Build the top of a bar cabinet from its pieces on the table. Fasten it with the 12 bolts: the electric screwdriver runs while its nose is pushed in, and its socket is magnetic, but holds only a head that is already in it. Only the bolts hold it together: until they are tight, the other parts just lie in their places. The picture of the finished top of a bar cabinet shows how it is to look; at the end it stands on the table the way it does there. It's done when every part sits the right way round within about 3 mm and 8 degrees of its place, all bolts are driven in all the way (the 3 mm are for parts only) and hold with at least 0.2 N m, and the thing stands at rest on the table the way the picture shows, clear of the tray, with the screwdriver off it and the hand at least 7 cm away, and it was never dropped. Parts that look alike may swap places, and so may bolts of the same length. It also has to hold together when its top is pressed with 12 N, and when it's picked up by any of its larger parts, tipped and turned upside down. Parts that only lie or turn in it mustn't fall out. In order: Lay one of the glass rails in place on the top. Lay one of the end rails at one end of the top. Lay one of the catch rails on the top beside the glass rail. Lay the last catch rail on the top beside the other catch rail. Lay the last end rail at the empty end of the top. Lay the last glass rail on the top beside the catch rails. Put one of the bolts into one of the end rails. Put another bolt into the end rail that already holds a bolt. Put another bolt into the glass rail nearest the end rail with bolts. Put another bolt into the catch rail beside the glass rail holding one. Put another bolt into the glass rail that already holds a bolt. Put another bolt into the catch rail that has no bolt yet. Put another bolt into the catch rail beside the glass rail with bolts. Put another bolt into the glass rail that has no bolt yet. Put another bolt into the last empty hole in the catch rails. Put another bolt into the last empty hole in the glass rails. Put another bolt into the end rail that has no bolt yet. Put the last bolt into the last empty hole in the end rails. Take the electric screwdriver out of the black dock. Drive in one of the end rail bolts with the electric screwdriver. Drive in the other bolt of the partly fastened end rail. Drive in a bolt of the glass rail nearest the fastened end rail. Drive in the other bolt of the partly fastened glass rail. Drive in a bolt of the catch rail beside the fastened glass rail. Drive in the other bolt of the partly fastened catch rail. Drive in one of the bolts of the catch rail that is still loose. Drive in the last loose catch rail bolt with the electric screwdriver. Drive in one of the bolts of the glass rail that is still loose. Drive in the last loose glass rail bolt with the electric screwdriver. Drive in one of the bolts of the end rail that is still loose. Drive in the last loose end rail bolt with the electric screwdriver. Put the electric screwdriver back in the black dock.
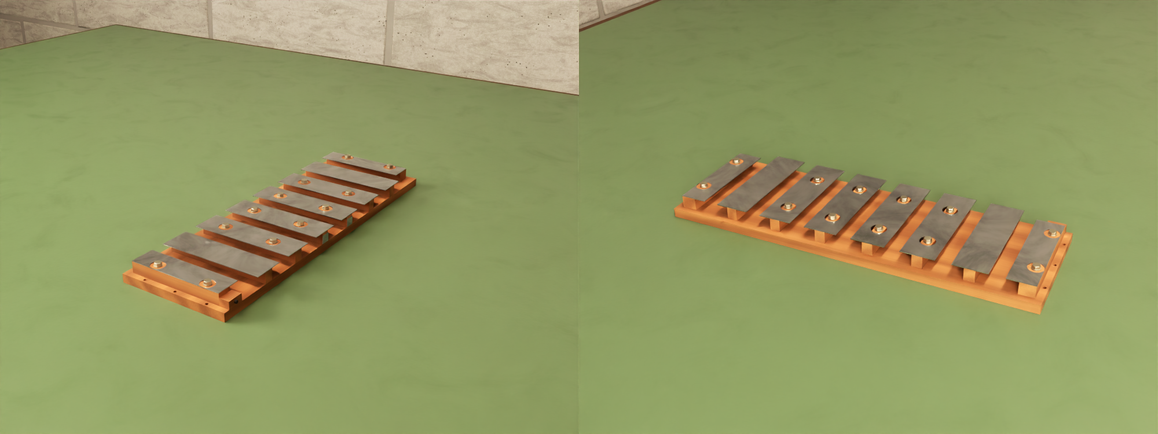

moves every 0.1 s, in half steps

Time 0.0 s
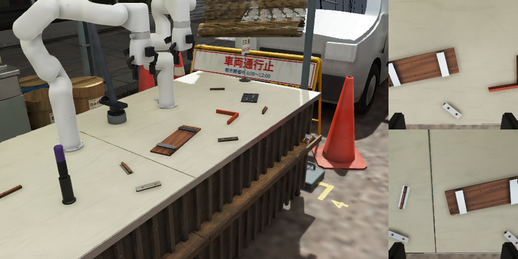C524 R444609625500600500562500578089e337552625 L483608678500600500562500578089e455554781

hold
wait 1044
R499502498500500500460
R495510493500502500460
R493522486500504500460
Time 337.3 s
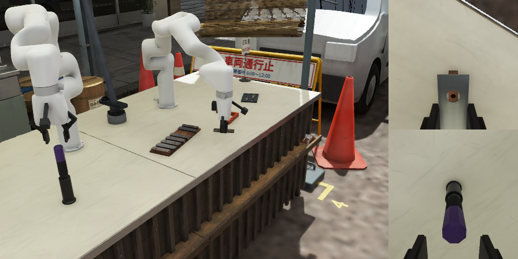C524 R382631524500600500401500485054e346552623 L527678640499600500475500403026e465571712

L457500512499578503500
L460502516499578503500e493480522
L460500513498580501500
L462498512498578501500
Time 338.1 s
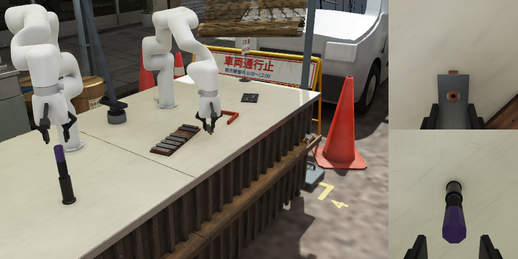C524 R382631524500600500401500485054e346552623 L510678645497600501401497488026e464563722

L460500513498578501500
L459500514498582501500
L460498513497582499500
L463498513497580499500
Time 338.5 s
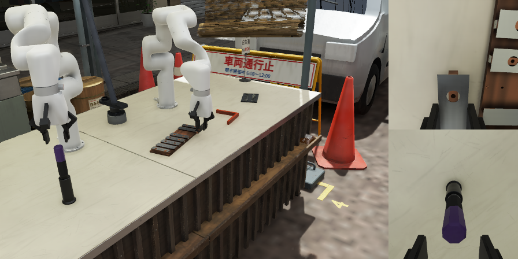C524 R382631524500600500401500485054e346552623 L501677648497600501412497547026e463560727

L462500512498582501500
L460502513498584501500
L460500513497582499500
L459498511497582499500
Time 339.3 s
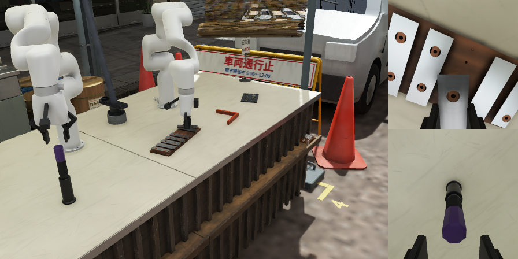C524 R382631524500600500401500485054e346552623 L485677653499600500515500599026e461556736

L474514511499558498500
L483524507499538498500e493502490
L491530504500520500500
L496524501
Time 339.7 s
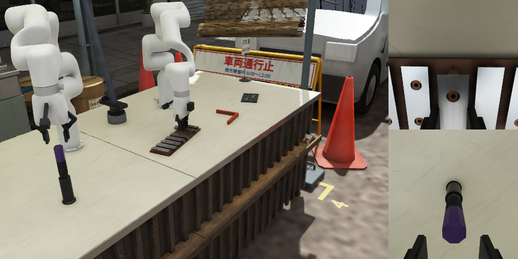C524 R382631524500600500401500485054e346552623 L480682655500600500545500589026e460556735

L500514500
hold
hold
hold
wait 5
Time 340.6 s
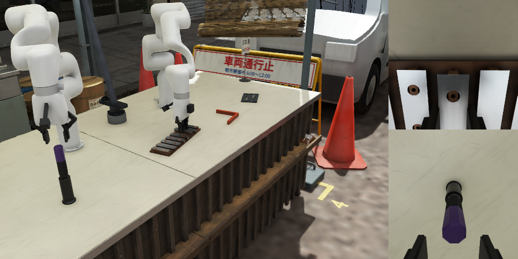C524 R382631524500600500401500485054e346552623 L480683655500600499545501589026e460557734

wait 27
L500502500
L499508498
L499512498
L500510500
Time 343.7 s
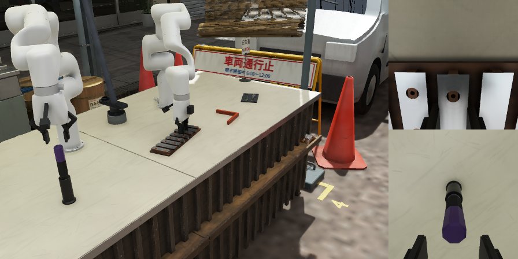C524 R382631524500600500401500485054e346552623 L480685655500600499545501589026e460557733

L500508500
L499508503
hold
L500502500500502500500
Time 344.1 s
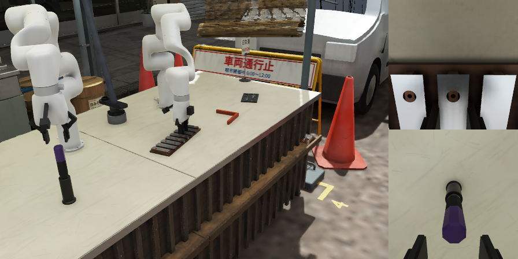C524 R382631524500600500401500485054e346552623 L480686655500600499545501589026e461557732

hold
hold
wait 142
L500502500500500500515
L500502500500500500503
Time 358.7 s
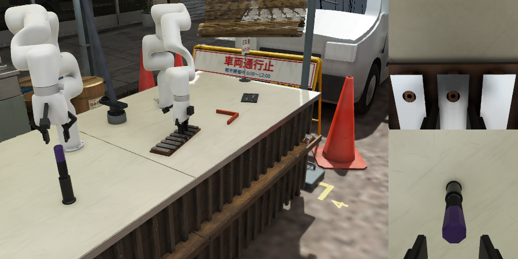C524 R382631524500600500401500485054e346552623 L480686655500600499546500589028e461557732

L500494500
L498474501
L502454503500496500500
L508446509500490500500
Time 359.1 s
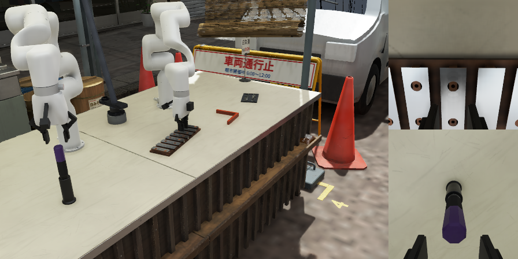C524 R382631524500600500401500485054e346552623 L481680656500600499544501590030e460556736

L523460526501478502500
L537480547501462502500
L553496566502446503500
L558500574502438503500
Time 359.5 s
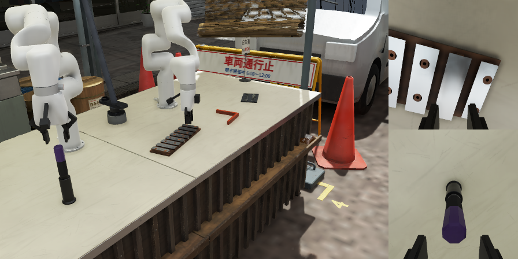C524 R382631524500600500401500485054e346552623 L489676666499600500514500599030e459553744

L566498578501432502500
L567500583501430502500
L568500582501428502500
L565502579501432502500
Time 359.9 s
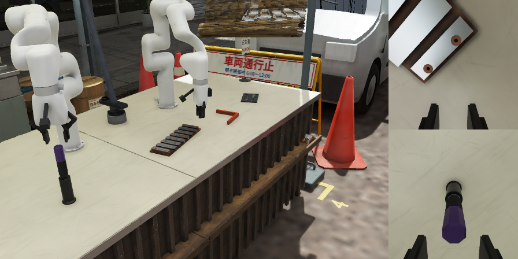C524 R382631524500600500401500485054e346552623 L503676684498600500462500593030e458552753

L565502584501432502500
L566502585502430503500
L564500582503432501500
L565500584503432501500
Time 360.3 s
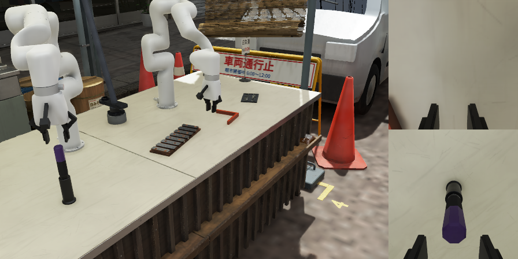C524 R382631524500600500401500485054e346552623 L517676702497600499421498562030e458551758

L564498582503432501500
L567500587503430501500
L565502584503432501500
L565504584503432501500
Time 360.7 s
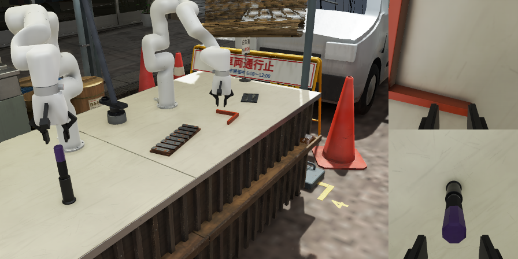C524 R382631524500600500401500485054e346552623 L532676721496600499401496514030e460551760

L565502579502434499500
L565504584502430499500
L562504579502432499500
L564504582503432501500
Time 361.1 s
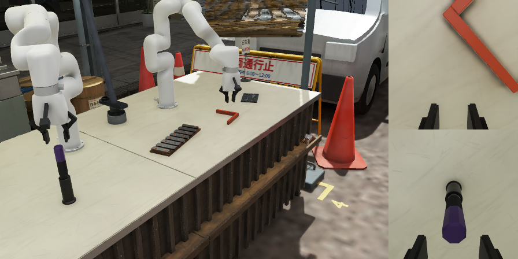C524 R382631524500600500401500485054e346552623 L545677738497600499407497463030e465552758

L567500580502432499500
L567500580502432499500
L565500579502434499500
L565500584503432498500
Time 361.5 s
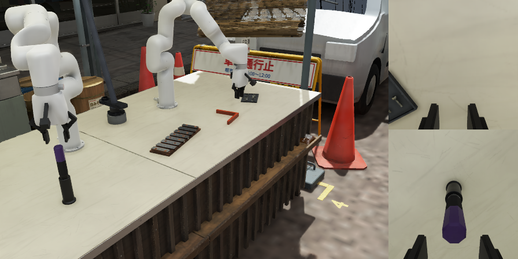C524 R382631524500600500401500485054e346552623 L559677756498600498437498423030e474554755

L563502581503434498500
L562504579502434499500
L557510568502442499500e553528478
L544520553502456499500
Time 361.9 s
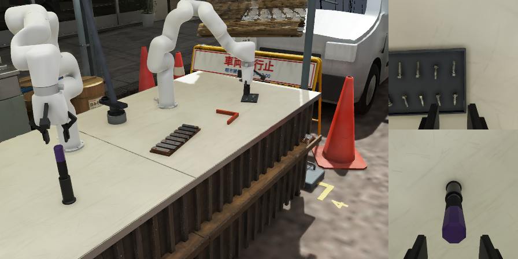C524 R382631524500600500401500485054e346552623 L572679771499600499478499403030e485559751

L527530532502472499500
L512526518502488499500
L504520502502496499500
L500510500
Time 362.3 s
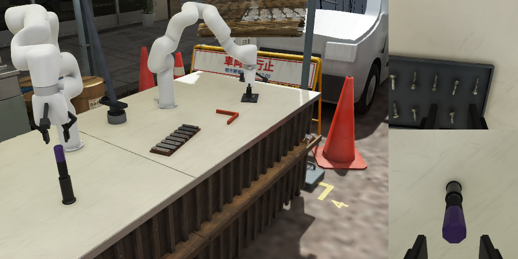C524 R382631524500600500401500485054e346552623 L575684774499600500487500401030e492563749

hold
hold
hold
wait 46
L500500500500500500485
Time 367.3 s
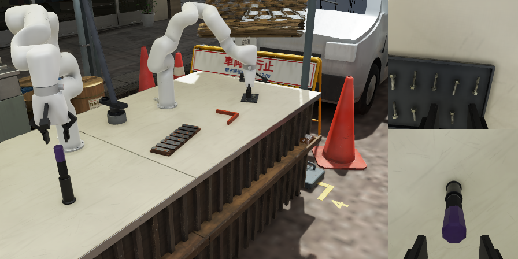C524 R382631524500600500401500485054e346552623 L574684774500600500487500401030e492563749

hold
hold
hold
hold
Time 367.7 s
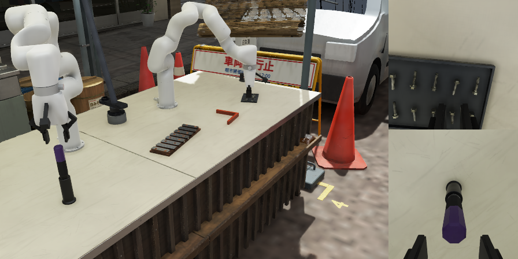C524 R382631524500600500401500485054e346552623 L574684774500600500487500401015e492563749

L501506502
L502516503
L501520502
L503514501
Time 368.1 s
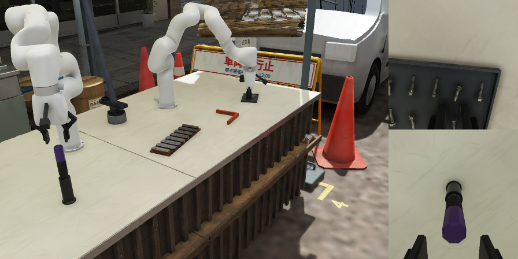C524 R382631524500600500401500485054e346552623 L575687775500600500487500401015e494565749

L502508499
L498506501
L500504500
L500504500
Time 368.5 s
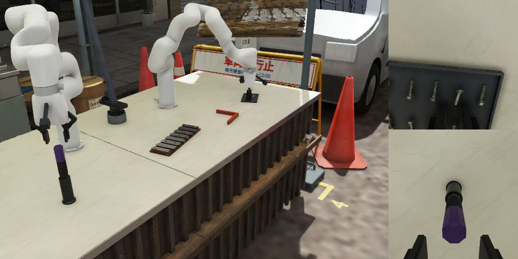C524 R382631524500600500401500485054e346552623 L575688775500600500487500401015e495565748

L501504497
hold
L500500500500500500493
L500500500500500500493
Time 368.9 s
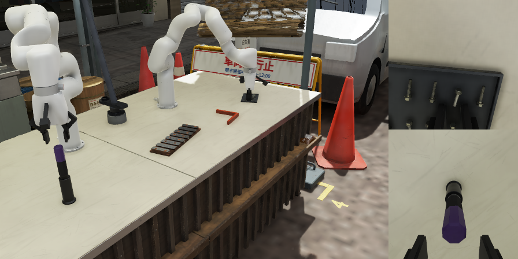C524 R382631524500600500401500485054e346552623 L575688775500600500487500401014e495565748

L500500500500500500493
L500500500500500500489
hold
hold
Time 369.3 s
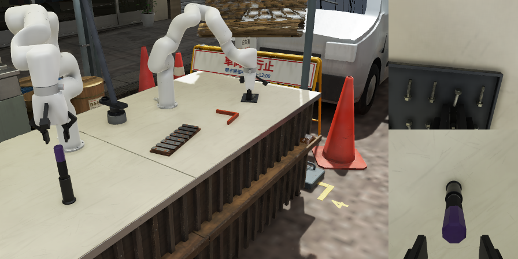C524 R382631524500600500401500485054e346552623 L575688775500600500487500401007e495565748

hold
hold
hold
hold
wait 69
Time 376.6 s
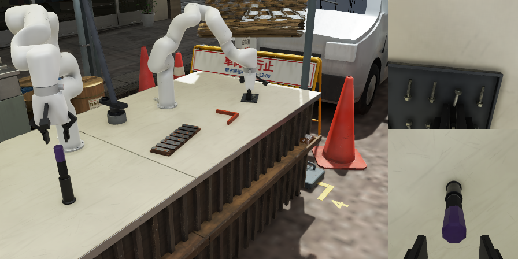C524 R382631524500600500401500485054e346552623 L575688775500600500487500401006e495565748

L498484501
L497464499
L492454488498508501500
L480466470496518505500
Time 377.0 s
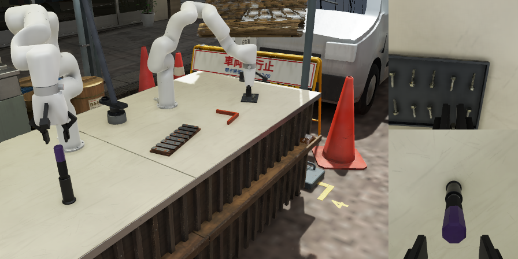C524 R382631524500600500401500485054e346552623 L573681773499600499483499401006e491562749

L463478450496528508500
L449490433494538509500
L439500418491544511500
L437500415491546511500
